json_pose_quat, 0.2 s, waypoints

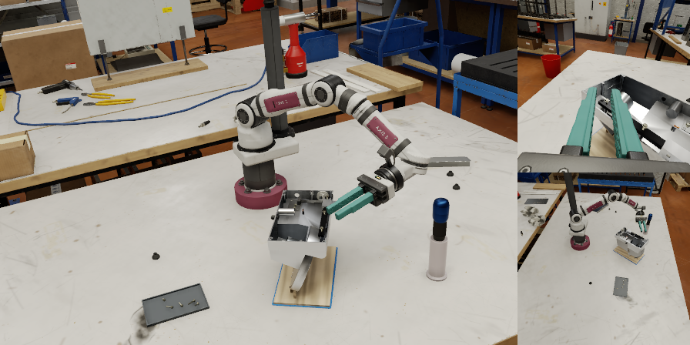R 512 -5 213, 16 -97 -17, -99 -17 1, 19. Camera 1382 -471 818, -85 29 -45, 37 92 -10
{"arm": {"position": [0.512, -0.005, 0.213], "rotation": [0.419, 0.586, -0.491, 0.490], "gripper": 0.019}}

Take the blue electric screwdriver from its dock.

{"arm": {"position": [0.520, 0.035, 0.226], "rotation": [0.379, 0.623, -0.476, 0.492]}}
